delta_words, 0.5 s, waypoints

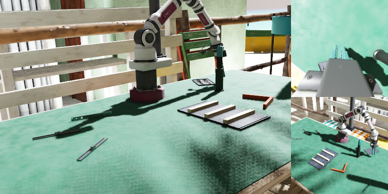R 417 347 1673, 23 97 0, -23 6 -97, 12. Camera 396, -1 26 96, 100 5 0

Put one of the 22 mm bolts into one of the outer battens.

R left 88 down 6 away 66 tipnear 3 ccw 21 tipleft 1
